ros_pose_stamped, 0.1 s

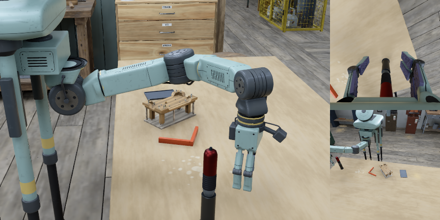R 718 -339 181, 1 0 -100, -42 -91 0, 80. Base. Camera 477 -1224 760, 4 91 -41, 100 -4 0
pose: {position: {x: 0.7182, y: -0.3391, z: 0.1805}, orientation: {x: -0.976, y: 0.217, z: -0.007, w: 0.001}}
gripper: {position: 0.0805}
base: {forward: 0.0000, left: 0.0000, turn_left: 0.000}

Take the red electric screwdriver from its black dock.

pose: {position: {x: 0.7113, y: -0.3394, z: 0.1821}, orientation: {x: -0.981, y: 0.195, z: 0.000, w: -0.002}}
base: {forward: 0.0000, left: 0.0001, turn_left: 0.000}
